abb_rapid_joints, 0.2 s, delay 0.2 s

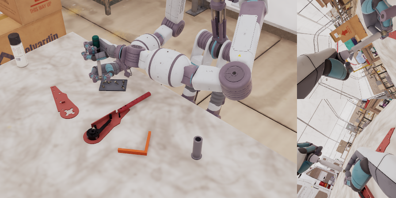R joints -5 15 -3 112 -22 2 133, 593 -201 947, 68 72 15, 73 -68 -5, 0, tips 22 49 133, 28 67 136, 9 55 84. L joints 76 29 -88 109 -48 -16 26, 661 -228 1124, 88 -48 1, 48 87 -9, 0, tips 47 -77 128, 30 -51 80, 7 -50 80. Torso joints 546. Base. Camera 1337 900 1970, -52 -54 -66, -70 71 -3
T_ROB_R: MoveAbsJ [-5.2,15.3,-3.1,112.2,-22.3,1.9,133.4], vmax, fine, tool0;
T_ROB_R: g_MoveTo 0.0;
T_ROB_R: Set_thumb [21.9,49.2,133.5];
T_ROB_R: Set_index [27.6,67.2,135.7];
T_ROB_R: Set_middle [8.6,54.6,84.2];
T_ROB_L: MoveAbsJ [75.9,28.7,-87.7,108.7,-47.6,-15.7,26.3], vmax, fine, tool0;
T_ROB_L: g_MoveTo 0.0;
T_ROB_L: Set_thumb [47.2,-77.0,128.0];
T_ROB_L: Set_index [29.8,-50.7,80.0];
T_ROB_L: Set_middle [7.1,-50.0,80.1];
Set_torso [545.6];
Set_base [0.0,0.0,0.0];

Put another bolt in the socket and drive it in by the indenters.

T_ROB_R: Set_thumb [22.8,57.2,129.5];
T_ROB_R: Set_index [30.6,54.1,126.6];
T_ROB_R: Set_middle [8.6,54.6,84.7];
T_ROB_L: MoveAbsJ [76.3,28.7,-88.1,108.8,-47.0,-15.9,26.3], vmax, fine, tool0;
T_ROB_L: Set_thumb [46.1,-79.5,125.7];
T_ROB_L: Set_index [31.2,-58.8,74.0];
T_ROB_L: Set_middle [8.1,-51.0,79.0];
Set_base [0.0,-0.1,0.0];
